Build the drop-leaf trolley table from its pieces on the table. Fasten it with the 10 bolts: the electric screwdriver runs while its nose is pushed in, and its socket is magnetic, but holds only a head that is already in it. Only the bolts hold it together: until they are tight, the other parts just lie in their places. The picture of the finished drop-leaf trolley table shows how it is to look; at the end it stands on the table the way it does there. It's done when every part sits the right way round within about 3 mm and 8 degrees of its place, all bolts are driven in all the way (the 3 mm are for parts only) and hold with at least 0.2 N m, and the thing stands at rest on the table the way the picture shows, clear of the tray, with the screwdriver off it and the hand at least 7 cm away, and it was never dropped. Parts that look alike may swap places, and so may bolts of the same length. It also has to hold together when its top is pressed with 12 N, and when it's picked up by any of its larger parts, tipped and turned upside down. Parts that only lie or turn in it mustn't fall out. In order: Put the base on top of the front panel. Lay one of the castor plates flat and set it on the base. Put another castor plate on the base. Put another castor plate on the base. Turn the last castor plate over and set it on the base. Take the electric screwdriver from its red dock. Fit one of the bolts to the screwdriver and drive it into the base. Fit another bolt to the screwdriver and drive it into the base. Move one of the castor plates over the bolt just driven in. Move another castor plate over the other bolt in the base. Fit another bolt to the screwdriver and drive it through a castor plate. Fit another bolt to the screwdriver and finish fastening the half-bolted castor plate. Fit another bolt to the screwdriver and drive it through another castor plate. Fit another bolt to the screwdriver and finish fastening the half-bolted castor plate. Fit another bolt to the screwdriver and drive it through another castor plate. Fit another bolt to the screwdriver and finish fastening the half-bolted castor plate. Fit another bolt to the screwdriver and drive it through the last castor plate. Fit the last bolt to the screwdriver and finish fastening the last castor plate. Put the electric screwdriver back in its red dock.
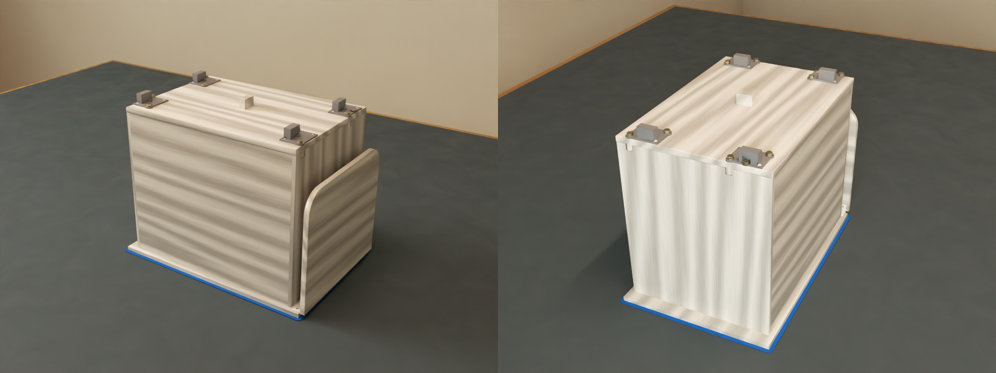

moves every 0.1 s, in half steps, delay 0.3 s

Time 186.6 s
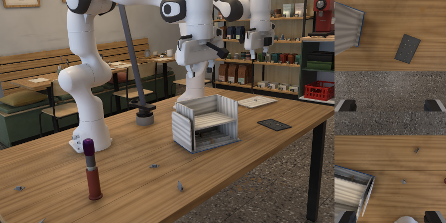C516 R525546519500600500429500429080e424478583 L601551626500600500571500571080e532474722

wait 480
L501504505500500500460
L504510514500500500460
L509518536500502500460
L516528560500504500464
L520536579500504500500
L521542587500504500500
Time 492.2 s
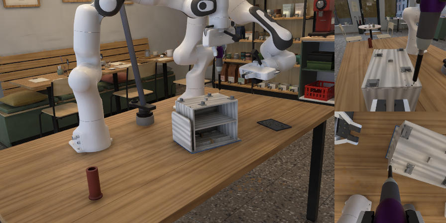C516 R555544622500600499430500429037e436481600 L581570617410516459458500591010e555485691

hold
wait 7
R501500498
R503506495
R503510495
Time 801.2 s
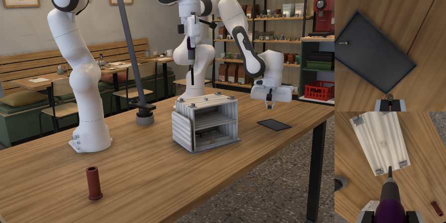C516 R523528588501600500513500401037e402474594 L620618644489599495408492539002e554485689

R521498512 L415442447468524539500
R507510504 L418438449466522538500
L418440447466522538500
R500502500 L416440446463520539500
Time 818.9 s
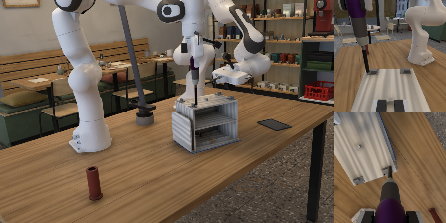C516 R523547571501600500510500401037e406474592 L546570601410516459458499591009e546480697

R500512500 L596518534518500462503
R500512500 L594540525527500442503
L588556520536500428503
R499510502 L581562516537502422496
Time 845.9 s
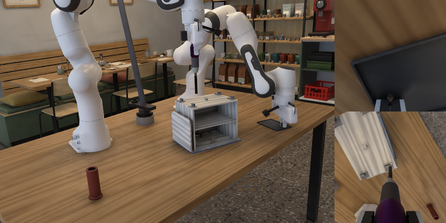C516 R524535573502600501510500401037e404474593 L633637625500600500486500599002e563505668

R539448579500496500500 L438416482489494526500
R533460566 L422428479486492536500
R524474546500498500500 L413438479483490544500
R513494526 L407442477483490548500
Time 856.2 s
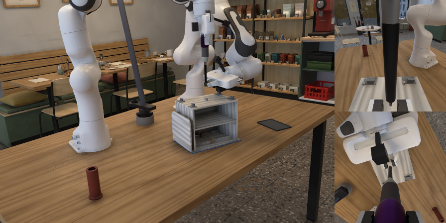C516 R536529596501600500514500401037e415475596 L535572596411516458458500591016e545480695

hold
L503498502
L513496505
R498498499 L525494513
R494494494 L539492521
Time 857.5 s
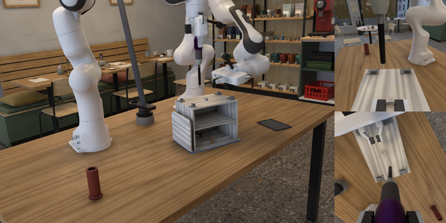C516 R527530587502600501514500401037e406474595 L545571601411516458458500591010e547480697

R484552484
R493540496
R498520499
R500506500
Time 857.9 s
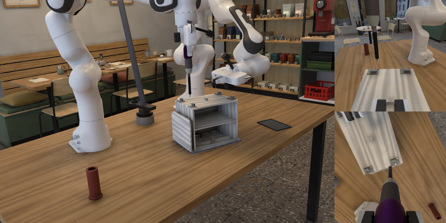C516 R517538576502600501514500401037e397475593 L545571601411516458458500591010e547480697

hold
hold
hold
hold
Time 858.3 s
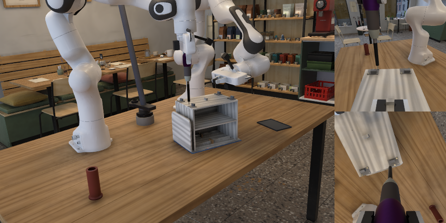C516 R516544575502600501514500401037e397475593 L545571601411516458458500591010e547480697

hold
hold
hold
hold
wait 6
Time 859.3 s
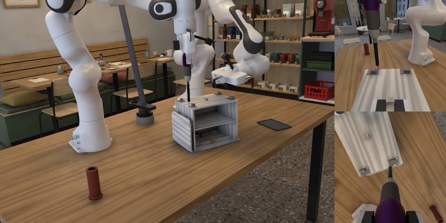C516 R516544575502600501514500401037e397475593 L545571601411516458458500591010e547480697

hold
hold
hold
hold
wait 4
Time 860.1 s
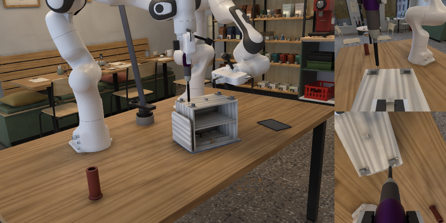C516 R516544575502600501514500401037e397475593 L545571601411516458458500591010e547480697

hold
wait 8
R500502500
R500506500
R498506499
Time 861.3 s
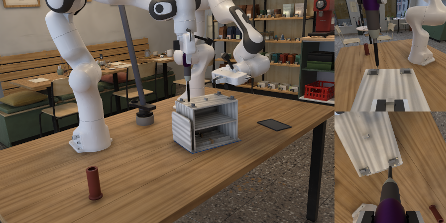C516 R516544575502600501514500401037e397475593 L545571601411516458458500591010e547480697

hold
hold
hold
hold
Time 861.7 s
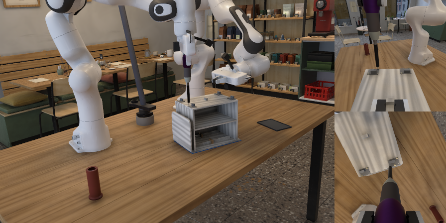C516 R515545575502600501514500401037e397475593 L545571601411516458458500591010e547480697

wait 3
R500500500
hold
R499500497
R499500497
R499502497
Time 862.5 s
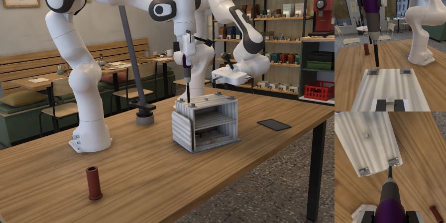C516 R515545575502600501514500401037e397475593 L545571601411516458458500591010e547480697

R498504499
R498506499
hold
R498508499
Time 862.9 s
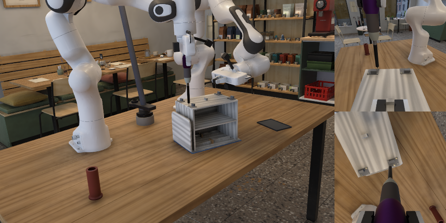C516 R515546575502600501514500401037e397475593 L545571601411516458458500591010e547480697

hold
hold
hold
hold
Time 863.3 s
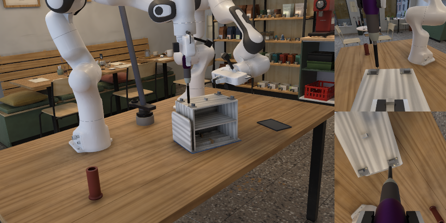C516 R515546575502600501514501401037e397475593 L545571601411516458458500591010e547480697

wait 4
R497504501
R499500502
R497498501
hold
hold
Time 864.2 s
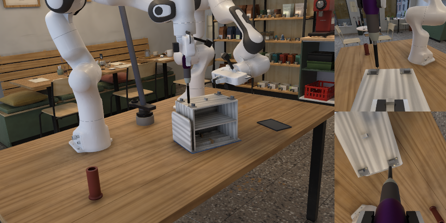C516 R515546575503600501514500401037e396475593 L545571601411516458458500591010e547480697

R499502502
R499504502
R499506502
hold
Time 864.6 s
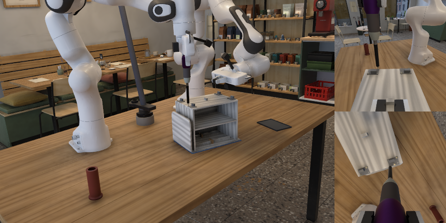C516 R515546575502600501514500401037e396475593 L545571601411516458458500591010e547480697

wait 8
R502502501
R502498501
R499498502
hold
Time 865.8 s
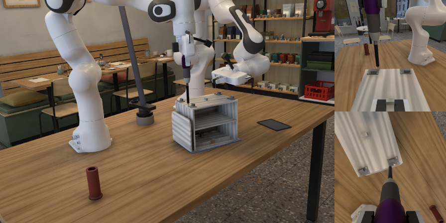C516 R515546575502600500514500401037e396475593 L545571601411516458458500591010e547480697

R500502500
R503504499
hold
R502504501
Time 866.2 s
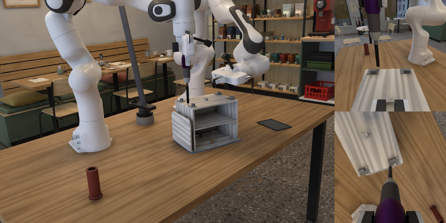C516 R515546575502600500514500401037e396475593 L545571601411516458458500591010e547480697

hold
hold
hold
hold
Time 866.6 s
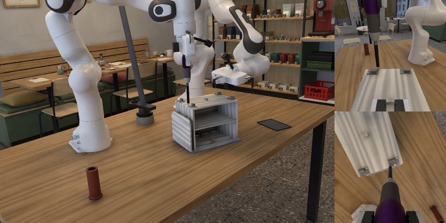C516 R515546575502600500514500401037e397475593 L545571601411516458458500591010e547480697

R500498500
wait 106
R500500500 L508498502
R497502501 L520494509
R497506501 L544488519
R499508502 L570484527
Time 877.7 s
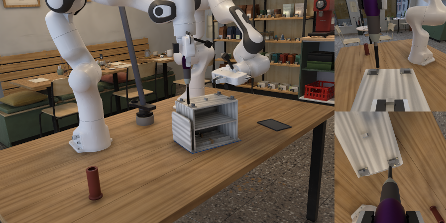C516 R515547575502600500514500401037e397475593 L545571601410516458458500591010e547480697

R500510500 L589484538
R502510501 L594486546
R500510500 L595484547
R500510500 L595484544
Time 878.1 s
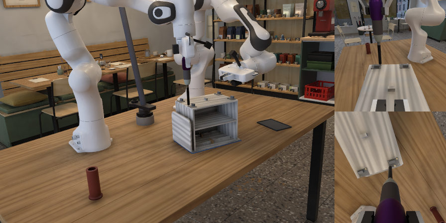C516 R515548575502600500514500401037e396475593 L557568605411516458458500591010e549480698

L595482544e528512488
L598482546
R498510499 L595482544
L588484540
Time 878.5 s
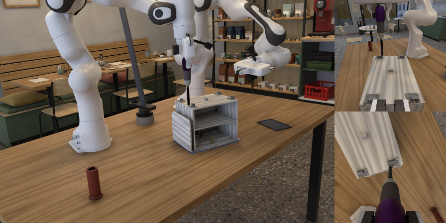C516 R515548575502600500514500401037e397475593 L577565615411516458457500590010e554481699

L570488532
L549494524
R497510501 L525498513
R498510499 L510500503
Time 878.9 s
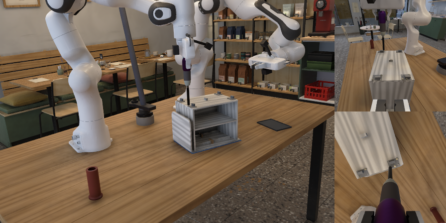C516 R515549575502600500514500401037e397475593 L596561624411517458457500590010e561484697

R500510500
L500500500
R500510500
hold
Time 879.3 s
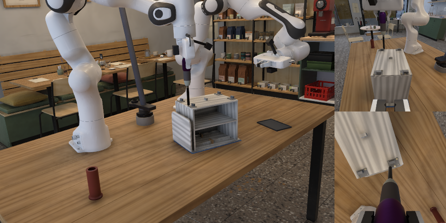C516 R515549575502600501514500401037e397475593 L601560626411516458458500591010e564486696

R500512500
hold
hold
hold
